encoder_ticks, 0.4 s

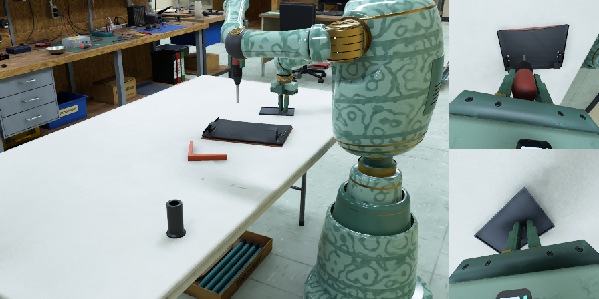R joints 55 48 -64 96 93 -102 -9, 476 -279 17, 0 0 -100, -99 12 0, 14. L joints 92 8 -67 76 133 -141 24, 532 28 269, -1 0 -100, -100 9 1, 36. Torso joints 296. Base. Camera -322 1530 648, 48 -79 -38, -86 -51 -2
2676,2593,1320,3142,3108,887,1950,14,3094,2145,1285,2915,3559,442,2323,36,296,0,0,2048

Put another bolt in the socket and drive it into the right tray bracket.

2674,2592,1320,3139,3105,891,1946,12,3097,2144,1284,2914,3562,441,2324,26,297,0,0,2048
